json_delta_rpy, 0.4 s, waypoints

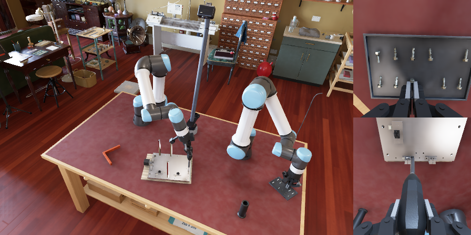R 399 144 213, -11 31 -94, -94 -34 0, 32. L 237 753 28, 0 0 -100, -54 -84 0, 2. Camera 1371 488 1252, -72 -33 -61, -42 91 2

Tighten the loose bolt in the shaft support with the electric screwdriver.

{"right": {"position": {"x": -1.0, "y": -0.1, "z": -4.6}, "rotation": {"roll": 0.1, "pitch": -0.1, "yaw": 0.0}, "grip": 0.26}, "left": {"position": {"x": 0.0, "y": 0.0, "z": -0.1}, "rotation": {"roll": 0.0, "pitch": 0.1, "yaw": 0.0}, "grip": 0.00}}
